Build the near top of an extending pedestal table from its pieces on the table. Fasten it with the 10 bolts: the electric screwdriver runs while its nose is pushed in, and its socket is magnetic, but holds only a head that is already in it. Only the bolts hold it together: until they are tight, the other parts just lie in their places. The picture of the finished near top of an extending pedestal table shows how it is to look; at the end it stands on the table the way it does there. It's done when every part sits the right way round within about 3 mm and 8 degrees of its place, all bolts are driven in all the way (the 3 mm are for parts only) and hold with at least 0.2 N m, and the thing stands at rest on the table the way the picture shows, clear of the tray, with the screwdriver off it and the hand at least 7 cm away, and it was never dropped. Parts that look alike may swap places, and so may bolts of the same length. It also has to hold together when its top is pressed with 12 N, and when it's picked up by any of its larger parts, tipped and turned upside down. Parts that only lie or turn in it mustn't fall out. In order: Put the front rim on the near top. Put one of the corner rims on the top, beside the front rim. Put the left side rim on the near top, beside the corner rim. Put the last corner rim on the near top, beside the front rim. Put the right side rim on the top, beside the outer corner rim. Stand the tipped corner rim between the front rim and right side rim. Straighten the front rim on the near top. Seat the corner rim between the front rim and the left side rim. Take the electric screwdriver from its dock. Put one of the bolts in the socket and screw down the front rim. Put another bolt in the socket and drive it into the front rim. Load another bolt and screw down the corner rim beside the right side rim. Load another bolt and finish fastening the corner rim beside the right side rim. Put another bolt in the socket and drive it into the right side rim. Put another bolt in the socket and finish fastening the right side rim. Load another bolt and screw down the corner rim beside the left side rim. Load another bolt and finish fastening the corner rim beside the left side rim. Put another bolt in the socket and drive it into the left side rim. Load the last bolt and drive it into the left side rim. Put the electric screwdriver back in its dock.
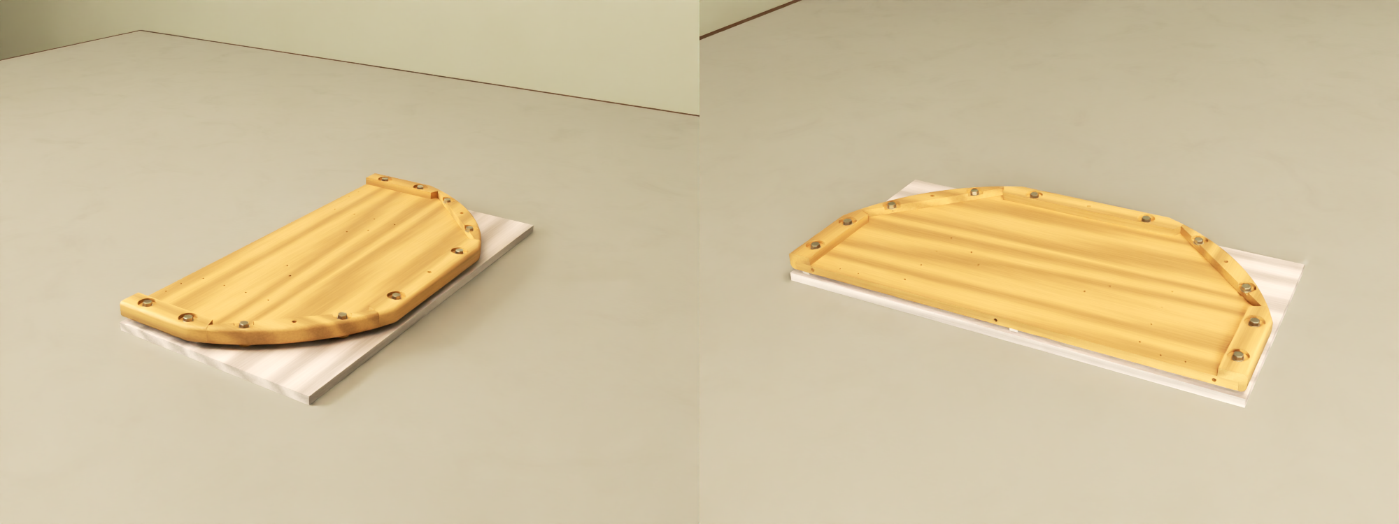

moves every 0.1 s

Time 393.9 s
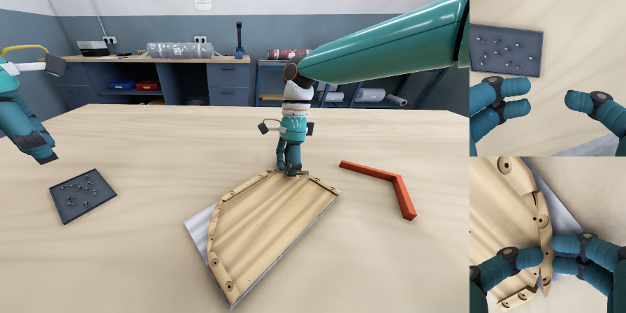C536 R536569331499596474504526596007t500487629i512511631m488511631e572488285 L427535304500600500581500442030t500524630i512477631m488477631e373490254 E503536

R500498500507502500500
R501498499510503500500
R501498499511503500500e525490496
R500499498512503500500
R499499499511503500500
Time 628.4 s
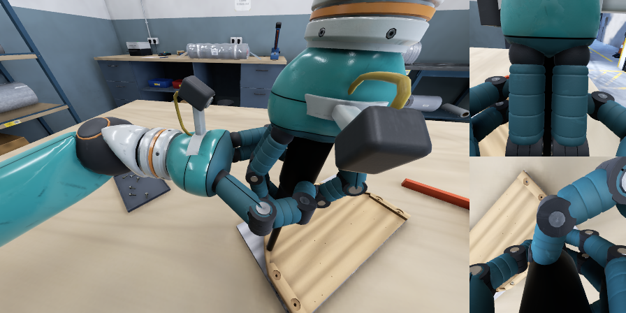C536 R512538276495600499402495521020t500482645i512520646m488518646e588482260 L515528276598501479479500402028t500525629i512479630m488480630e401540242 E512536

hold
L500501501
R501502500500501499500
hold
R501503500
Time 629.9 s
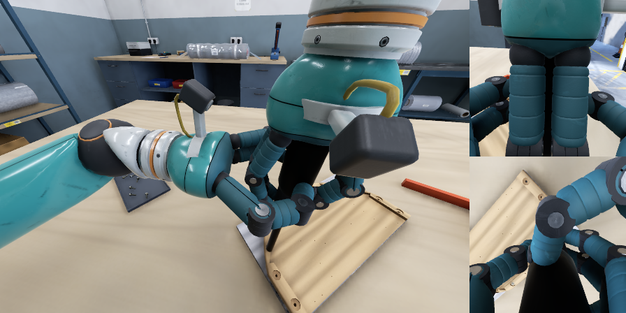C536 R512539276495600499403495522020t500482645i512520646m488518646e588482260 L515528276598501478478500402028t500525629i512480630m488480630e401540242 E512536

R501503500
hold
R502503500 L500501500i500507498
hold
hold
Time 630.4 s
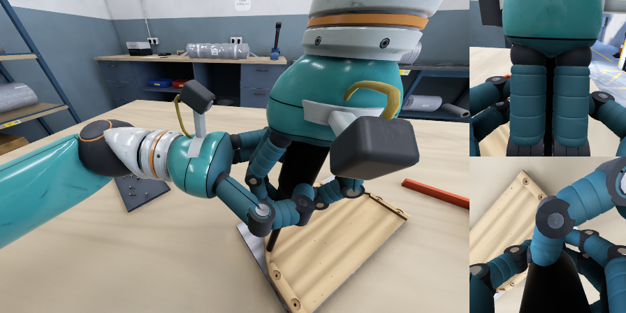C536 R512539276495600499403495522020t500482645i512520646m488519646e588483260 L515529276598501479479500402028t500525629i512480630m488480630e401540242 E512536

Ri500486495
hold
hold
hold
hold
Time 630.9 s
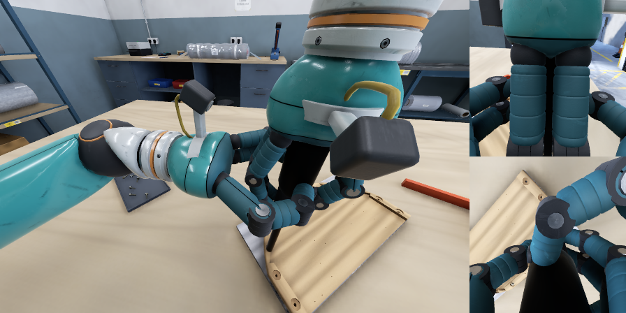C536 R512539276495600499403495522020t500482645i512520646m488519646e588483260 L515529276598501479479500402028t500525629i512480630m488480630e401540242 E512536

hold
hold
hold
hold
Rt500519492i500482493m500485495 Lt500487494i500510496m500510496
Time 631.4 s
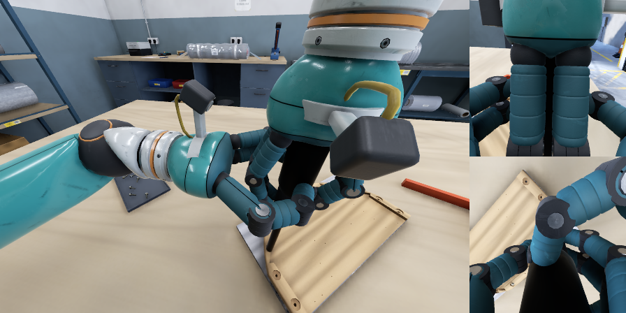C536 R512539276495600499403495522020t500482645i512520646m488519646e588483260 L515529276598501479479500402028t500525629i512480630m488480630e401540242 E512536

R502502500t500528485i500474489m500477491 L500499501t500481490i500515493m500515493
R502500500t500529484i500473488m500477490 L500498501t500488494i500510496m500509496
R502499499 Lt500498500i500502500m500501500
R502500499500500500500 L498499500t500502500i500499500m500499500
R504501499500500502500 L494500500500500502500t500503500i500497500m500497500
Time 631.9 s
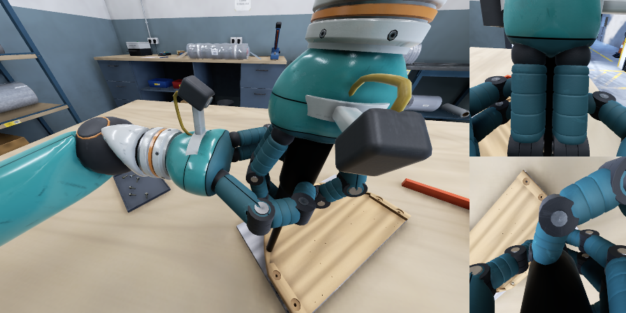C536 R512538276495600499403495522019t500483644i512520646m488518646e588482260 L515528276598501479478500402030t500526630i512479631m488479631e401540242 E512536

R508501498501500504500 L487500500501500504500t500500499i500500499m500500499
R512502497502500508500 L477498502502500507500t500500499i500499499m500499499
R515504497502500510500 L472497504502500510500t500507501i500491500m500491500
R518504497502500511500 L473498506502500510500t500510507i500486507m500485508
R519505497502501513500 L476498505501500508500t500514510i500485508m500485508
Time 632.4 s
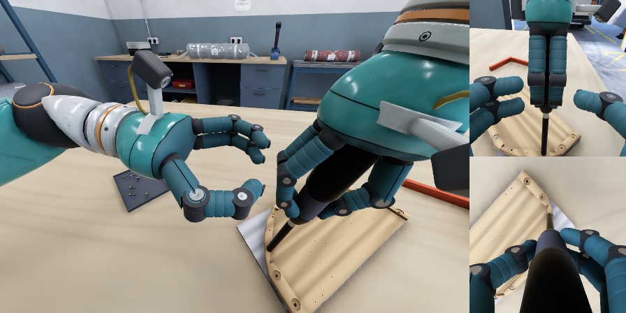C536 R518539275476597503405476521018t500483644i512520646m488518646e601485250 L502527278596517479479500402050t500535633i512467635m488468635e389532244 E512536

R518505496503501513500 L486498503501500505500t500507508i500490508m500490508
R516506496503500513500 L493498502501500503500t500503503i500496503m500496503
R514505497502500511500e523502471 L497500501
R511504498501500508500 L499501500i500501500
R507502499501500506500t500528485
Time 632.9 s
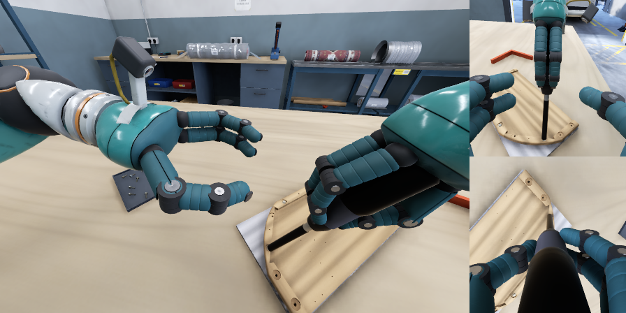C536 R524541273458590507412457520019t500483644i512520646m488518646e615487233 L499527279596521479479500402062t500540639i512460640m488461640e385529245 E512536

R505499499501500503500
R502496499500500501500 Lt500500501
R500495499
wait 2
Rm500478491
hold
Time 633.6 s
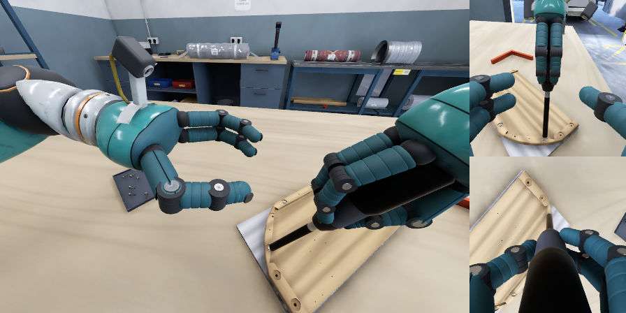C536 R526540273455589508413454519018t500483644i512520646m488518646e617487231 L499527279596521479479500402062t500540639i512461640m488461640e385529245 E512536

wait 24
Ri500473487
hold
hold
R501497500 L498501501502501501500t500499499i500501500m500501500
R501491500 L493504504507502503500t500496499i500504500m500504500
R502486504501498500500 L485508509514504505500t500489498i500509499m500509499
R505482513504492500500 L477512513522506508500t500480494i500515497m500515497
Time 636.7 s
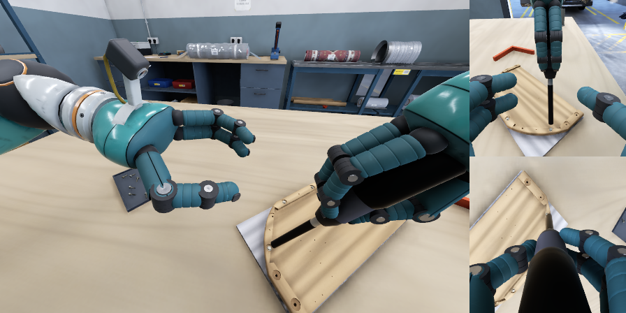C536 R526537273455589508413454519018t500483644i512519646m488518646e617485231 L496528280594525479477507403058t500538639i512463640m488463640e383527247 E512536

R509481525507486499500 L472514517527509511500t500482494i500514497m500514497
R513484535510479497500 L471514518529511512500t500482492i500515495m500515495
R516487541513475497500 L472514518529513512500t500494497i500506497m500506497
R517487544514474497500 L473515517528515513500t500495496i500507494m500507494
R516488543513474497500 L473515516526516513500t500499498i500504494m500504494
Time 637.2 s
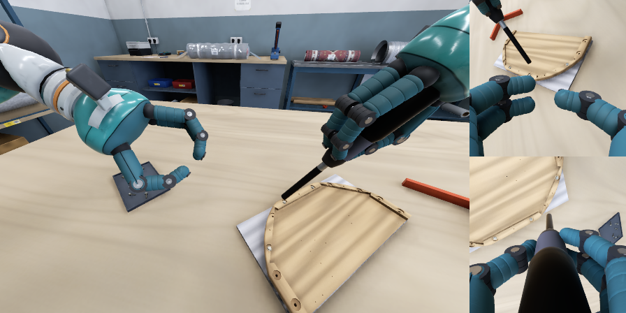C536 R533529290455589508412457480018t500483644i512519646m488518646e614480237 L481537290582554482453546425017t500515631i512481635m488481635e377517253 E512536

R516488542513473497500 L473516515525518513500t500504499i500499495m500499495
R516488541513473497500 L472517514524520514500t500507500i500496498m500496498
R517487541513474497500 L471516514523521514500t500511501i500492501m500492501
R516489538512477497500 L471515514522522514500t500506500i500496501m500496501
R512492532510481498500e485493516 L470515515520523514500
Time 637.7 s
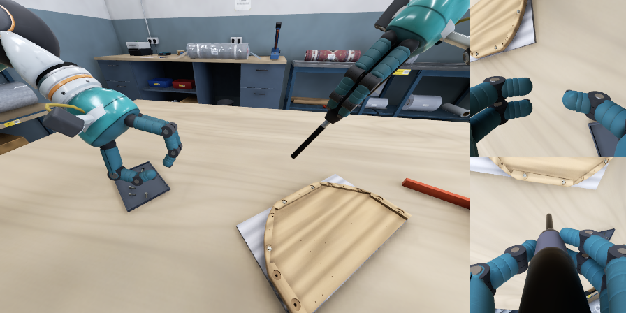C536 R543522315456590507435474428018t500483644i512519646m488518646e606479247 L463547299557582488418554480028t500523630i512478630m488478630e374507258 E512536

R508496524507486498500 L470515517518524515500t500497500i500503500m500503500
R505497515505491498500 L472515517516525515500t500497500
R503499508503495499500 L473516517514527515500t500495500i500505500m500505500
L473516516513527516500t500496498i500502499m500502499
L473516515512527516500t500492496i500506497m500506497
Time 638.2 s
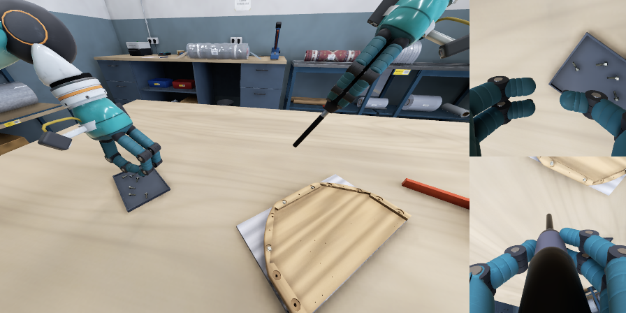C536 R546521322457590507447481417018t500483644i512519646m488518646e602477251 L447556309526596494411527537020t500519629i512482630m488482630e374501264 E512536

L473517514509528517500t500486493i500510495m500510495
L476519512507525516500i500510495m500510495
L482520510505519511500t500488494i500511495m500511495
L489519507502513507500t500491497i500509497m500509497
L495515503501506504500t500495500i500506500m500506500
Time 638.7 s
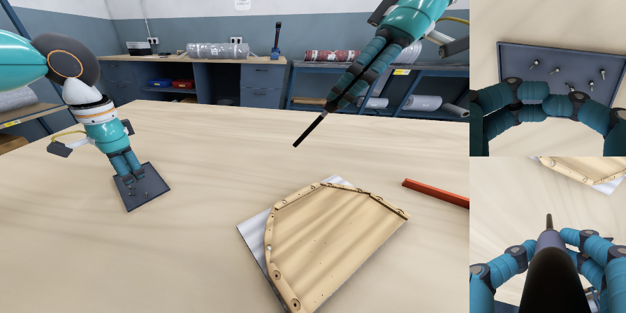C536 R546521322457590507447481417018t500483644i512519646m488518646e602477251 L435566315501600500430501572000t500504622i512494624m488494624e377500267 E512536

L499510500t500510507i500493506m500493506
Lt500511507i500492506m500492506
hold
hold
hold
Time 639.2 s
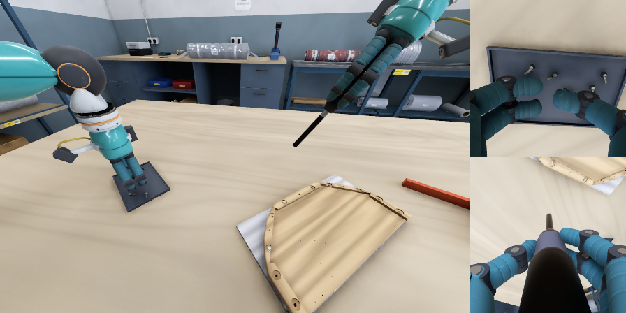C536 R546521322457590507447481417018t500483644i512519646m488518646e602477251 L434569315500600500431500573010t500514629i512487631m488487631e378501267 E512536

Lt500501500
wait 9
Lt500499500i500501500m500501500
L500503500500499500500t500498499i500502499m500502499
L500508500t500495498i500504498m500504498
L500511500500499500500t500493496i500506497m500506497
L499512501500498500500t500491495i500507496m500507496
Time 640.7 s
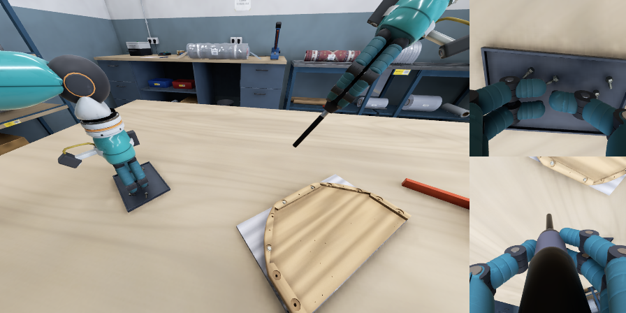C536 R546521322457590507447481417018t500483644i512519646m488518646e602477251 L434573315500600500430500571000t500509627i512492629m488491629e378502267 E512536

L499510501i500505498m500506498
L500507500t500504504i500497503m500497503
L500504500
Lt500506504
Li500495504
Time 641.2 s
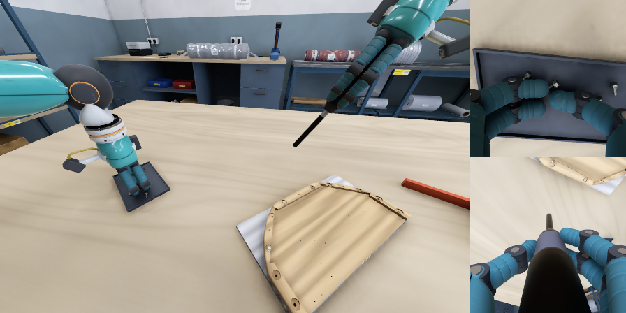C536 R546521322457590507447481417018t500483644i512519646m488518646e602477251 L434575316500600500429500571002t500510629i512493628m488491630e379504267 E512536

Lt500502501i500495504
Li500494505m500498501
Lt500502501i500496503
Li500497502m500498501
Lm500498501
Li500497502
Lm500498501
L499501500
